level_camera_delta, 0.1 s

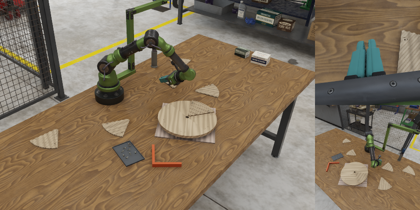R 46 1008 1732, -68 48 55, 58 -11 81, 6. Camera 1079, 1 57 82, 100 -2 0

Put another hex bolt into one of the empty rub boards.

R497508545500490512498
